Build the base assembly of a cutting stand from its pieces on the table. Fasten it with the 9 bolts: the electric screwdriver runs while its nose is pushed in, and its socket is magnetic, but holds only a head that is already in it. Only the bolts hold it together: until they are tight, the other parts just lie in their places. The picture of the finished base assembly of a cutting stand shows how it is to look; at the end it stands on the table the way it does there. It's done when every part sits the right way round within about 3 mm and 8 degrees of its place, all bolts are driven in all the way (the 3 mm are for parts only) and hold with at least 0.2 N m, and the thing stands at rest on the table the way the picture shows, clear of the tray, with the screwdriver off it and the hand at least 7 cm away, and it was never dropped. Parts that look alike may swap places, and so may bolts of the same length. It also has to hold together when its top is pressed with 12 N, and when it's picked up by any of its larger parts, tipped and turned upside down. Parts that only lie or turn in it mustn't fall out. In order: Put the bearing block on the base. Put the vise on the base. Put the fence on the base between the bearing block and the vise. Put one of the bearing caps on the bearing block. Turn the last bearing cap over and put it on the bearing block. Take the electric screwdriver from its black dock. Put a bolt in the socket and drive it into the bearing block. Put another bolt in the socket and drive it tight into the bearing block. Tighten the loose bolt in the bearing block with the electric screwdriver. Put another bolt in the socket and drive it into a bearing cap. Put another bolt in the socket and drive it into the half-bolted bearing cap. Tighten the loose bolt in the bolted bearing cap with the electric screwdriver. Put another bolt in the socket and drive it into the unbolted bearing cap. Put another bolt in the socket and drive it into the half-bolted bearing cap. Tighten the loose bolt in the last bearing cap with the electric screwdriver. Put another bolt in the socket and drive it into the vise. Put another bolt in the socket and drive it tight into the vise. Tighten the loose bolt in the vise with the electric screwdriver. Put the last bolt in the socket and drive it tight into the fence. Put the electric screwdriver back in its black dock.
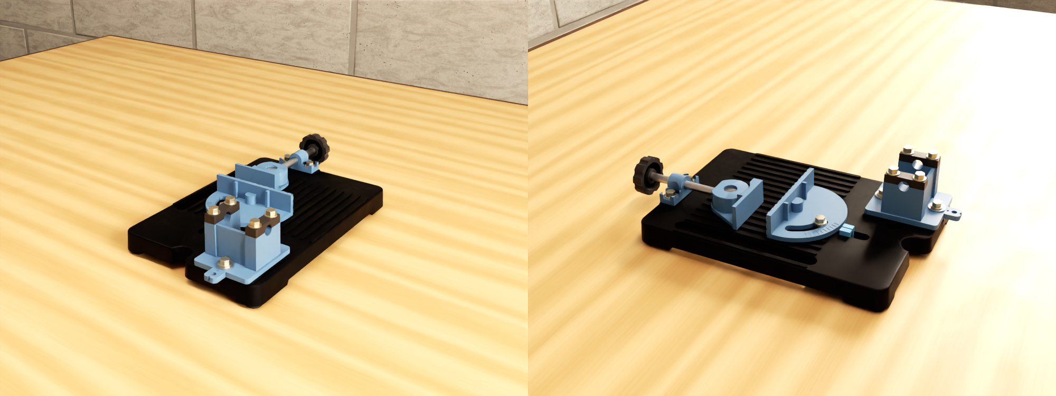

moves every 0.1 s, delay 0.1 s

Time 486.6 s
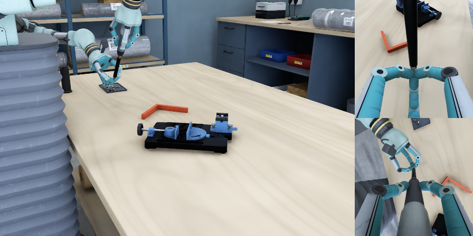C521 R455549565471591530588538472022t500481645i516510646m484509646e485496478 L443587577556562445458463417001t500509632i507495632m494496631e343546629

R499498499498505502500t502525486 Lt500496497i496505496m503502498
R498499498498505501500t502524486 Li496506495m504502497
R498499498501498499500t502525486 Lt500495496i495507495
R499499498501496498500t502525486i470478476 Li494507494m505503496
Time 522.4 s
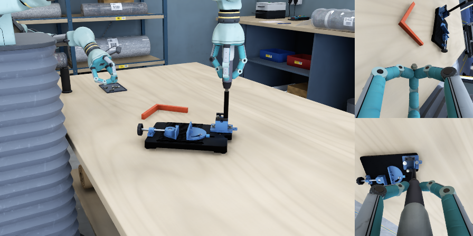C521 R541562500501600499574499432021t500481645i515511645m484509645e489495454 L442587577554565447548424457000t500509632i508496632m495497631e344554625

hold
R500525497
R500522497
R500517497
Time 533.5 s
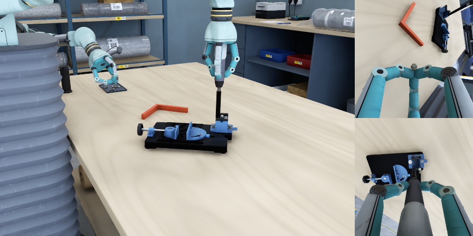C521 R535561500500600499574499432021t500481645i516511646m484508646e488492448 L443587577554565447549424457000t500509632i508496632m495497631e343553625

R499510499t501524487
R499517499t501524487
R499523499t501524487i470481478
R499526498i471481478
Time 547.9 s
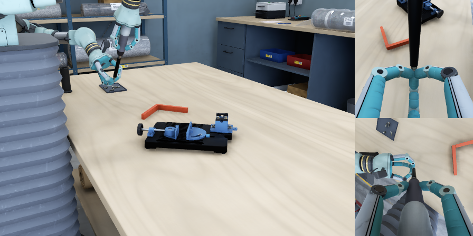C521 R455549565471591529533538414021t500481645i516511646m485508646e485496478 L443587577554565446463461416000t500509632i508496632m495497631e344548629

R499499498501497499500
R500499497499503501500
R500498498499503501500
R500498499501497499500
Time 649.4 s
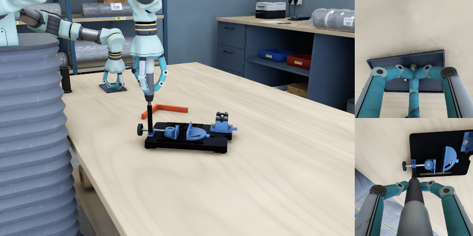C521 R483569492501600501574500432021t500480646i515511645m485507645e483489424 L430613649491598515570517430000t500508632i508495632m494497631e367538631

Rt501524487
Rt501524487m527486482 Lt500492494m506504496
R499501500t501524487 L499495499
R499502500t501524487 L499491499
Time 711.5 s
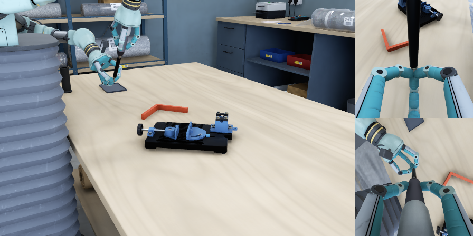C521 R455550565470590531580541456021t500481646i516511646m485508645e484490477 L443587577556562445462460416001t500508633i508495633m493496632e343544631

R498499499502494498500 Lt500496497m503502498
hold
R499500499501498499500 Li495505495
R499500499499504501500 Lt500495497i495506495m504503498
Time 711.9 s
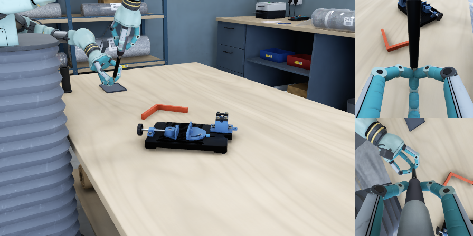C521 R455550565470590531581541459021t500481646i516511646m485508645e484491477 L443587577556562445462460416001t500508633i508495633m493496632e343544631

Lt500495496i494506494m505503497
R499499498499502500500 Lt500494496i493507493m505504496
Lm506504496
R499499499m529486480 Lt500493495i492508492m507505495
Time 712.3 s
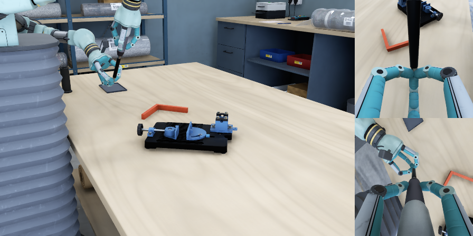C521 R455550565470590531579541455021t500481646i516511646m485508645e484491477 L443587577556562445462460416001t500508633i508495633m493496632e343544631

Li491508492m508505494
Li490508491
Lt500492494i490509490m509506493
Ri470479476 Li489509490
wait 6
Lm510506492
hold
R500498498t501524487
R500496497t501524487
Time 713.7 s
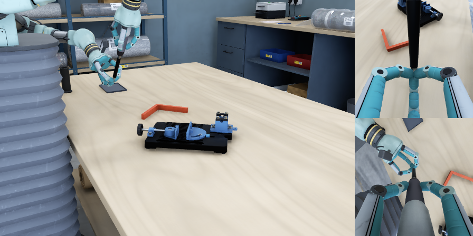C521 R455550565470590531579541454020t500481646i515511646m485508645e484490477 L443587577556562445462460416001t500508633i508495633m493496632e343544631

R501493497t501524487
R502491497t501524487
R502490497t501524487 Lm509505493
R502490496t501524487 Li490508491m508504494
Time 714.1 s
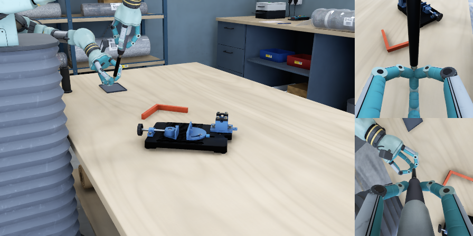C521 R455548564471590531579541454021t500481646i516511646m485508645e484490476 L443586577556562445462460416000t500508633i508496633m494497632e343544631

Rt501524487 Lt500494496i493506493m505503496
Rt501524487 Lt500496497i495505495m502501498
Rt501524487
Rt501524487 Lm504502497
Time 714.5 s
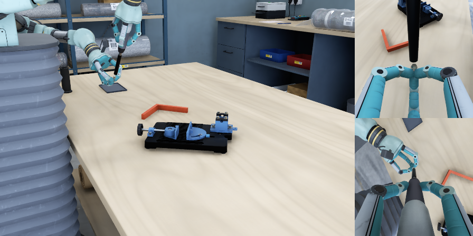C521 R456547564471591531579541454021t500481646i516511646m485508645e484488476 L443587577556562445462460416000t500508633i508496633m494497632e343544631

Rt501524487
Rt501524487
Rt501524487
Rt501524487
Rt501524487
Rt501524487
Rt501524487
Rt501524487 Li495504495
Rt501524487
Rt501524487m528485480
Rt501524487
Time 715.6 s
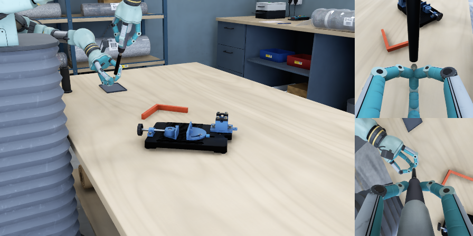C521 R456547564471591531579541454021t500481646i515511646m485508645e484488476 L443587577556562445462460416001t500508633i508495633m494496632e343544631

Rt501524487 Li494505495
Rt501524487 Lt500495496i493506494m505503496
Rt501524487 Lt500494496i492506494m506503496
Rt501524487 Li491506493m507504495
Rt501524487 Lt500495497i493505495m505503497
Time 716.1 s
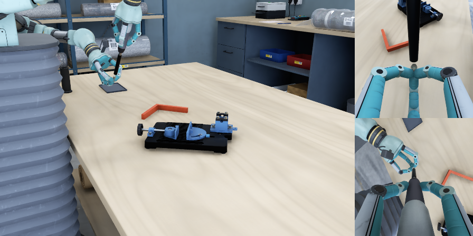C521 R456547564471591531579541454021t500481646i515511646m485508645e484488476 L443587577556562445462460416000t500508633i508495633m494496632e343544631

Rt501524487 Lt500496498i495504496m503502498
R498499499501498499500t501524487 Lt500496497
R497500500502496499500t501524487 Li494505495m504502497
R497502500502496499500t501524487 Lt500495496i493505494m505503496
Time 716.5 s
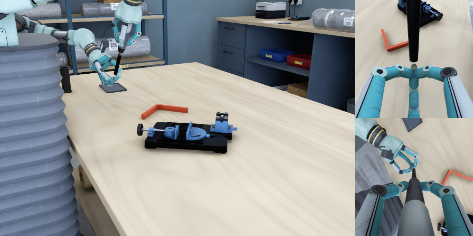C521 R456547564471590531580541456021t500481646i515511646m485508645e484489476 L443587577556562445462460416000t500508633i508495633m494497632e343544631

R497502500t501524487 Lt500494496i492506494
R498502500t501524487 Li491506493m506504495
R498502500t501524487 Lt500496497i495504495m503502497
Rt501524487m529486480
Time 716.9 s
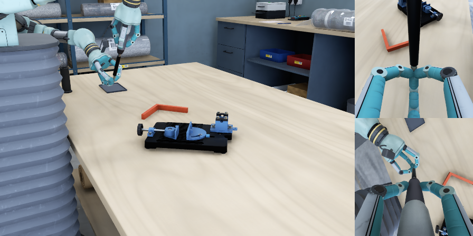C521 R455548564470590531581541458021t500481646i515511646m485508645e484490476 L443587577556562445462460416000t500508633i508495633m494497632e343544631

R499501499t501524487
R499500498501497499500t501524487 Li494504495m504502497
R500500498501496498500t501524487i470478476 Li493505495
R499498498499501500500t501524487 Li495504496
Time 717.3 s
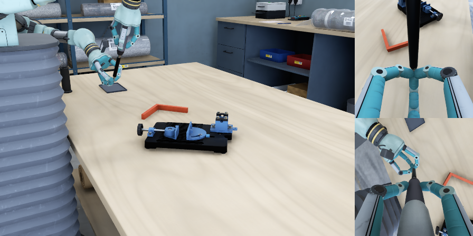C521 R455549565470590531582541459021t500481646i515511646m485508645e484490477 L443587577556562445462460416001t500508632i508495632m494496632e343544631

R499498499498506502500t501524487
R498498499499502501500t501524487
R499498498502496499500t501524487
R499499498501498499500t501524487
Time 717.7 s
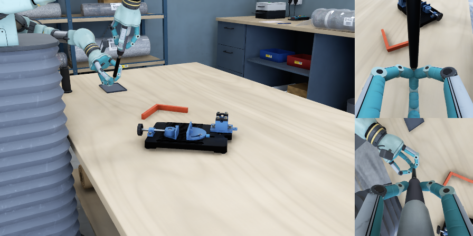C521 R455549565470590531580541457021t500481646i515511646m485508645e484490477 L443587577556562445462460416000t500508632i508495633m494496632e343544631

R500499498499504501500t501524487 Li494505495
R500498499500502501500t501524487 Lt500495497i493505495m505503497
R499497499502496499500t501524487 Lt500496497i494504495m504502497
R499497499501496499500t501524487 Li494504496m503502498
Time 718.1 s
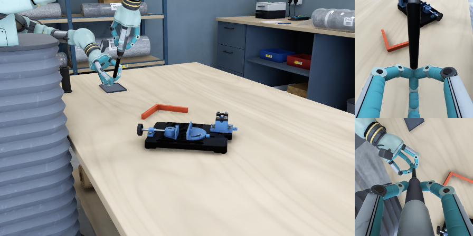C521 R454550565470590531580541457021t500481646i516511646m486508645e484491477 L443586577556562445462460416000t500508633i508495633m494496631e343544631

R499498498500500500500t501524487
Rt501524487 Lt500495497i493505495m504503497
R499498498500502500500t501524487 Li492505494m505503496
Rt501524487 Lt500494496m506503496
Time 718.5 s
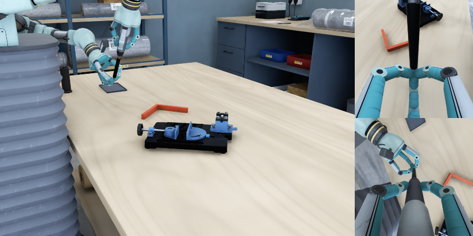C521 R454550565470590531582541459021t500481646i516511646m486508645e484491477 L443587577556562445462460416000t500508633i508495633m494497632e343544631

Rt501524487 Li492506493
Rt501524487m528485480 Lt500496498i495504496m503502498
Rt501524487
Rt501524487
Rt501524487
Rt501524487
Rt501524487
Rt501524487 Lt500496497
Rt501524487
Rt501524487
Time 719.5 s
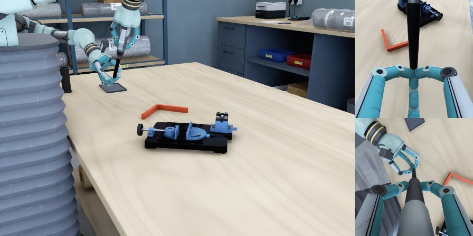C521 R454550565471590531581541458021t500481646i515511646m485508645e484490477 L443587577556562445462460416001t500509633i508495633m494496632e343544631

Rt501524487
Rt501524487
Rt501524487 Lt500497498i495503496
Rt501524487i470478475 Lt500499499i498501498m501501499
Rt501524487 Lt500501500i501500500m499500500
Rt501524487 Lt500502500i502499500m498499500
Rt501524487 Lt500503500i503498500m497498500
Rt501524487 Lt500504500i504498500m496498500
Rt501524487 Lt500506500i505497500m494496500
Rt501524487 L500499498m495497501
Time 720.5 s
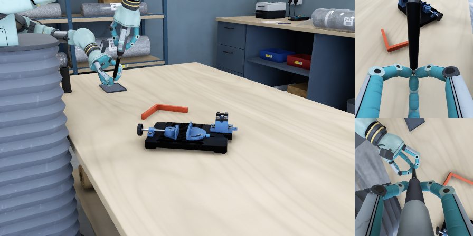C521 R454550565471590531581541458021t500481646i515511646m485508645e484490477 L443587577556562445462460416008t500512633i511493633m491495632e343544631

Rt501524487 Lm496498501
Rt501524487
Rt501524487
R501494497t501524487
R502490495t501524487
